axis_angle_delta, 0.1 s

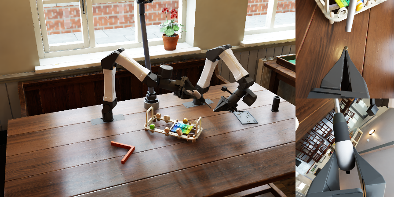R 347 121 219, 59 80 -13, -58 53 62, 34. L 324 266 88, 0 -73 -68, -100 -5 6, 2. Camera 1708 -642 952, -84 30 -44, 34 94 -1

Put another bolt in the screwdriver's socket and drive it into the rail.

right position: 0.0 0.0 0.0; rotation: -0.41 0.86 0.31 0.1; gripper: 2.4
left position: 0.1 -0.7 0.7; rotation: -0.30 0.66 0.69 2.8; gripper: 0.0
